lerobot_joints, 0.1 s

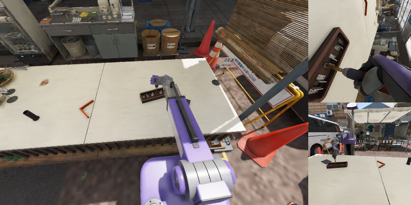R joints -2 79 101 33 -35 -108, 775 76 913, 65 -28 -71, 29 95 -10, 9, tips 15 35 121, 22 62 123, 4 56 122, -12 55 120, -27 57 107. Torso joints 683. Base. Head -5 54. Camera 29 165 1653, 58 -5 -81, -9 -100 0
{"j1.pos": -2.4, "j2.pos": 79.5, "j3.pos": 100.7, "j4.pos": 33.0, "j5.pos": -35.2, "j6.pos": -107.9, "grip.pos": 9, "thumb_x.pos": 14.7, "thumb_y.pos": 35.0, "thumb_z.pos": 120.9, "index_x.pos": 21.8, "index_y.pos": 61.5, "index_z.pos": 122.6, "middle_x.pos": 4.3, "middle_y.pos": 55.6, "middle_z.pos": 121.6, "ring_x.pos": -12.3, "ring_y.pos": 54.8, "ring_z.pos": 119.7, "little_x.pos": -27.2, "little_y.pos": 56.7, "little_z.pos": 107.4, "t1.pos": 682.9, "forward.pos": 0.0, "left.pos": 0.0, "turn_left.pos": 0.0, "pan.pos": -5.0, "tilt.pos": 54.0}

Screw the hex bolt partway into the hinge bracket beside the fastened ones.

{"j1.pos": -2.4, "j2.pos": 79.3, "j3.pos": 100.9, "j4.pos": 33.1, "j5.pos": -35.2, "j6.pos": -108.0, "grip.pos": 0, "thumb_x.pos": 18.7, "thumb_y.pos": 62.8, "thumb_z.pos": 107.0, "index_x.pos": 19.9, "index_y.pos": 42.8, "index_z.pos": 116.7, "middle_x.pos": 4.3, "middle_y.pos": 52.1, "middle_z.pos": 119.1, "ring_x.pos": -12.3, "ring_y.pos": 54.7, "ring_z.pos": 119.7, "little_x.pos": -27.2, "little_y.pos": 56.6, "little_z.pos": 107.7, "t1.pos": 682.9, "forward.pos": 0.0, "left.pos": -0.1, "turn_left.pos": 0.0, "pan.pos": -5.1, "tilt.pos": 54.0}
